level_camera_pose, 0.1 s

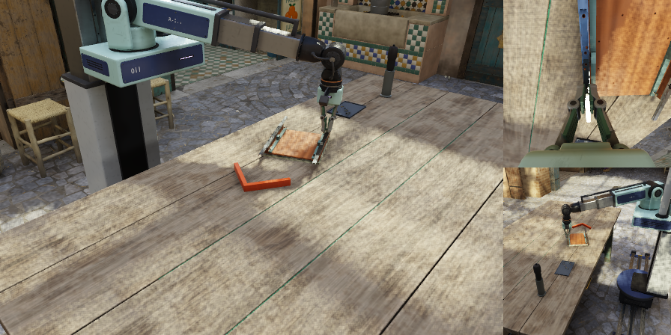R 241 546 1222, 0 100 0, -95 0 32, 6. Base. Camera 610, 0 50 87, 100 0 0
R560636556500600500405500532006 B500500500

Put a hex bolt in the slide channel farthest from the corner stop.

R560637556500600500405500532007
